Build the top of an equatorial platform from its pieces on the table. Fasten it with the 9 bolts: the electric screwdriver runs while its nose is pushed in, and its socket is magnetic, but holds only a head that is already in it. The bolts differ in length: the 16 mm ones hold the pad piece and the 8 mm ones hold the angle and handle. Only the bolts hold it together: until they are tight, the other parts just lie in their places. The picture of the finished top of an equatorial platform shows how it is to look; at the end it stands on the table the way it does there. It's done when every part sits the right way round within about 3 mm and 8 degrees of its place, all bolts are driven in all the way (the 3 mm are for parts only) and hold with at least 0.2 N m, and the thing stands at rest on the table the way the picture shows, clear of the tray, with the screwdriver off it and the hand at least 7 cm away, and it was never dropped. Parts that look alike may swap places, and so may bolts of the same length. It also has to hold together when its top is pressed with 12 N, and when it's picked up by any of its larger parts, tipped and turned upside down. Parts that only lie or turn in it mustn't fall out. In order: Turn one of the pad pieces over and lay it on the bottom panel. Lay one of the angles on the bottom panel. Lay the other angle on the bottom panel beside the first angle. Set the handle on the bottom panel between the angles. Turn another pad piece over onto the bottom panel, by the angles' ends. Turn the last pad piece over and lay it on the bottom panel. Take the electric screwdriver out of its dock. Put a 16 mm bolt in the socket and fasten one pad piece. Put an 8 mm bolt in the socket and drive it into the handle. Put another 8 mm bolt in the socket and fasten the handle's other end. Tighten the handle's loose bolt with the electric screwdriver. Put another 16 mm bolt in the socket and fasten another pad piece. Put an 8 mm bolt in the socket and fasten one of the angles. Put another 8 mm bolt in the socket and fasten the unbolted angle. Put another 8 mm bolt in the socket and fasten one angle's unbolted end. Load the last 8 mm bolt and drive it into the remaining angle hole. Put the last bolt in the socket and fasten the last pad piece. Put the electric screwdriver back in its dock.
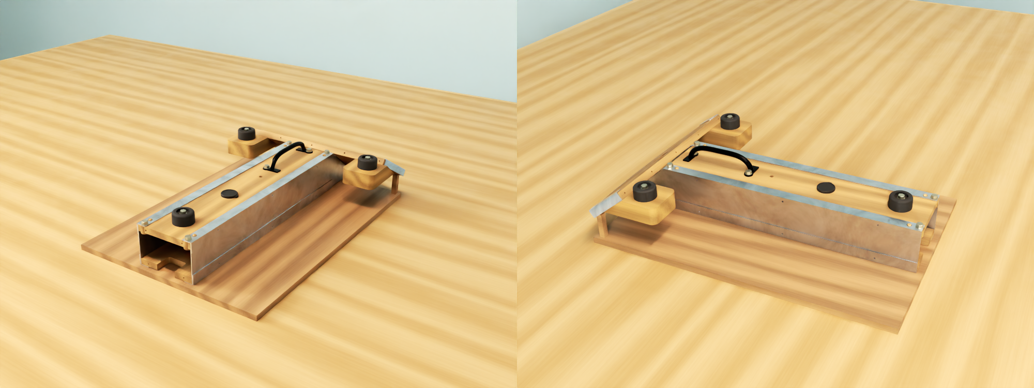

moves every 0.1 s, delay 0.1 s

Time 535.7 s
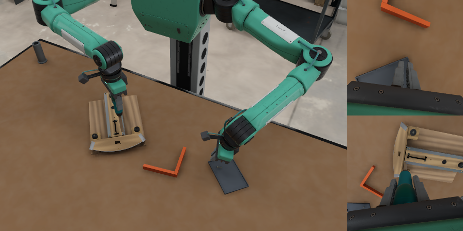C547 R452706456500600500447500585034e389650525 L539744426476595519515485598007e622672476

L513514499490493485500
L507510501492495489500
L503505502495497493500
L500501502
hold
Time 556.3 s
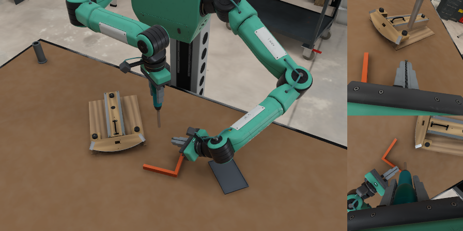C547 R488685443501600500447501585034e423642511 L499734440429543556557488581002e608689470

L478490512506502522500
L484491510504501516500
L490494508503501511500
L495496505
L498498502
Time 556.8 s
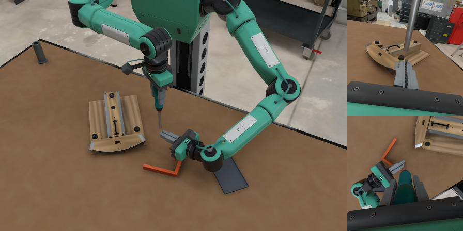C547 R489686443500600500447500585034e426643511 L490730445422513561562500579002e601701472

L499498501500500500500
L500499502
hold
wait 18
R501500502
R502502503
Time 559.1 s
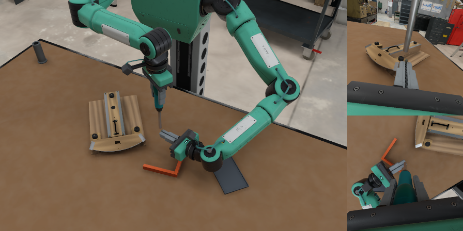C547 R489686443500600500447500585034e426643511 L490730445422512561562500579002e601702472

R503504503
R502503503
R501503503
R500502503
R500502502
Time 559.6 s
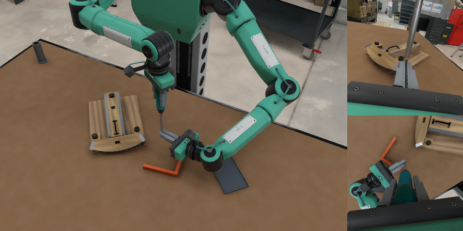C547 R490689444500600500447500585034e426644510 L490730445422512561562500579002e601702472

R499502502
R499501502
R500500502
R500500502
R500500502
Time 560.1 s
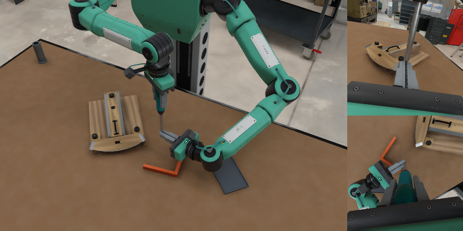C547 R491691444500600500447500585034e425645510 L490730445422512561562500579002e601702472

R499500502
R499501502
R499498502
hold
hold
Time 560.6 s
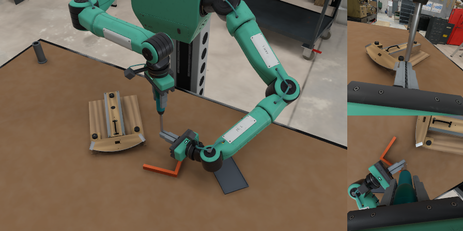C547 R490691444500600500447500585034e425645510 L490730445422512561562500579002e601702472

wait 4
R500500502
R500502502
R499504502
R499505501
R499504501
hold
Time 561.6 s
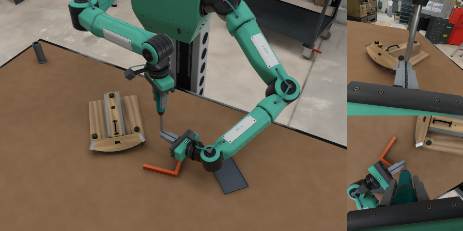C547 R490692444500600501447499585034e425646510 L490731445422513561562500579003e601702472

R500502502
hold
R500502502 L500497502501500502500
L499497502503500504500
L499497501503500504500
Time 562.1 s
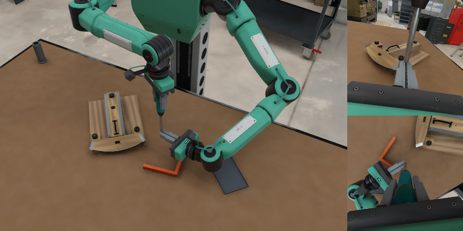C547 R490692444500600501447499585034e425646510 L490731445422512561562500579002e601702472

R499501501 L499497501503500504500
L499497502503500504500
L499497502503500503500
L499497502502500503500
R500500501 L500497502502500503500
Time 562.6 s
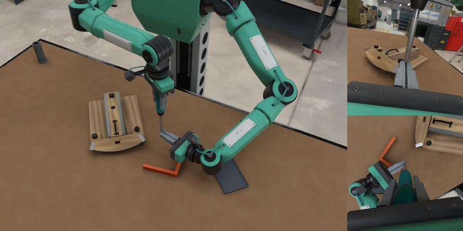C547 R490693444500600501447499585034e425646510 L490731445422504562562500578002e599705473

R501501501 L500497502502500503500
hold
hold
hold
R499499502
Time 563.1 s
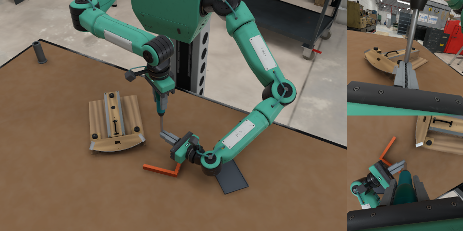C547 R491693444500600501447499585034e426646510 L490731445422500562562500578002e599706473

R499498502
R499498502
R500498502
R500498502
hold
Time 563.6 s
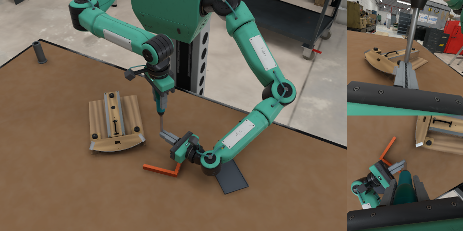C547 R490692444500600500447500585034e425646510 L490730445422500562562500578001e599706473

hold
hold
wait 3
L499499501500500500510
hold
hold
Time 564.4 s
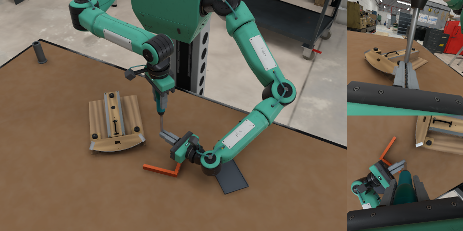C547 R491692444500600500447500585034e425646510 L490730445422500562562500578012e599706473

hold
R500495501 L502499500
R499491501 L507499496
R497486504 L511493493
R492482508 L511480492
R483485514 L512468491
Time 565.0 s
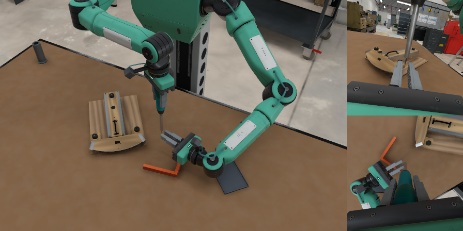C547 R490689444500600500447500585034e425644510 L493729443422500562562500578011e599705473

R471495519 L516462488
R465505522 L520461485
R464511524 L524463483
R467515523 L525468485500500499500e509482497
R471518521 L521473489
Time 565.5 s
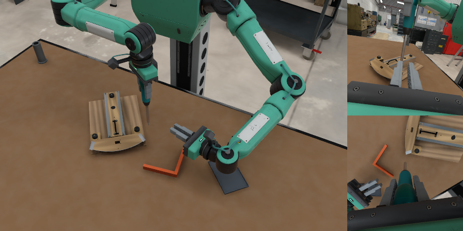C547 R476689453500600500447500585034e407645516 L502711435422500562562500578011e605697472

R476520517 L514479493
R482520513 L508485496
R489517508 L505490497
R495512505 L502495499
R498508503
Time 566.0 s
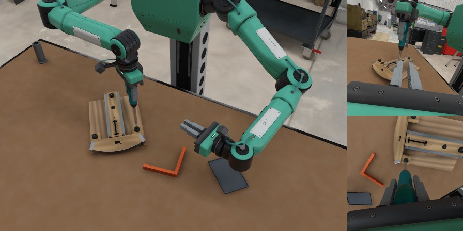C547 R465700461500600500447500585034e394651521 L510701430422501562562500578011e608692472

R499503502
hold
hold
hold
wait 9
R500500502
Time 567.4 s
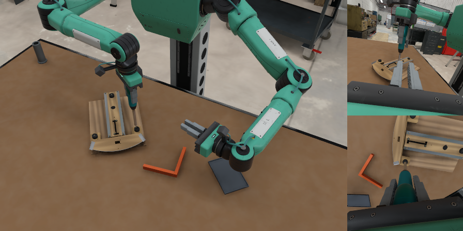C547 R464702461500600500447500585034e393652522 L510701430422501562562500578011e608692472

R501501504
R502502504
R501501502
R500500501
R499500501
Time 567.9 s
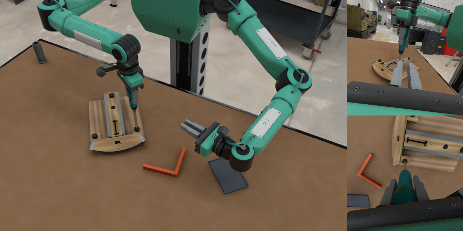C547 R465704462500600500447500585034e394653522 L510701430422501562562500578011e608692472

hold
R500499502
hold
R500499501
R500500501
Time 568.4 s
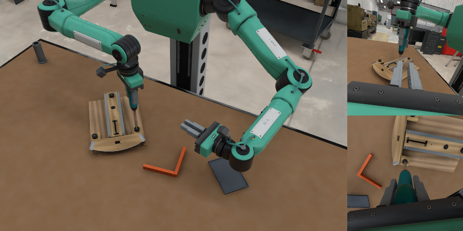C547 R465704462500600500447500585034e393653522 L510701430422501562562500578011e608692472

hold
R499499502
hold
hold
hold
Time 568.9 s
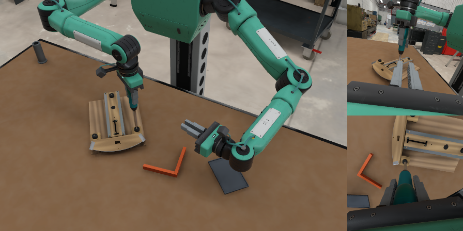C547 R465704462500600500447500585034e393653522 L510701430422501562562500578011e608692472

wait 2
R500500501
R500501501
R500503501
R500504501
R500504501
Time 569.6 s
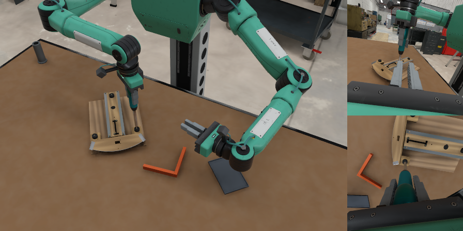C547 R465704462500600500447500585034e394653521 L510701430422501562562500578011e608692472

R500504500
hold
hold
hold
R500497503
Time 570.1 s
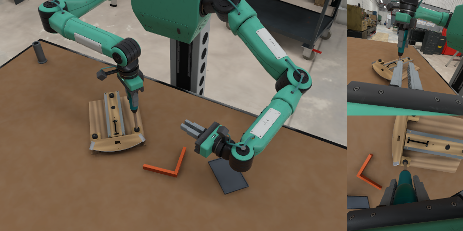C547 R465706461500600500447500585034e394654521 L510701430422501562562499578011e608692471

hold
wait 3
R499498501
hold
R500499501
hold
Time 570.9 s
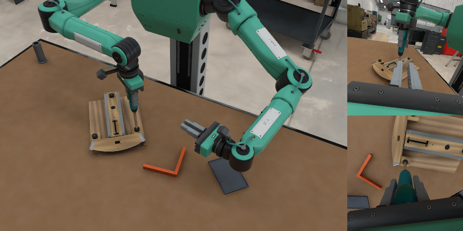C547 R465706461500600500447500585034e394654521 L510701430422501562562500578011e608692472

hold
hold
R500498501
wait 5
R500500502
R499503502
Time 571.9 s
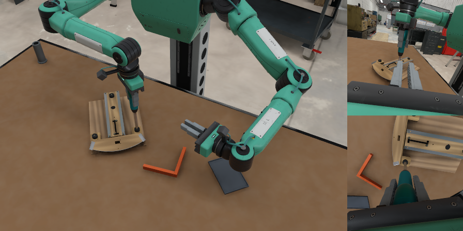C547 R465706461500600500447500585034e394654521 L510701430422501562562500578011e608692472

R499505501
R499505501
R500503501
hold
hold
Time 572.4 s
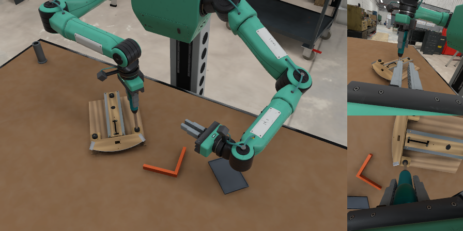C547 R465707461500600500447500585034e394655521 L510701430422501562562500578011e608692471

hold
R499502502
hold
hold
R499503501
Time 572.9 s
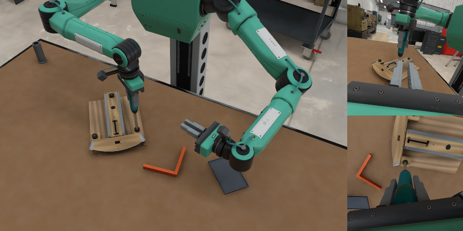C547 R465707461500600500447500585034e394655521 L510701430422501562562500578011e608692471

hold
R500502501
hold
R501502501
R500503502
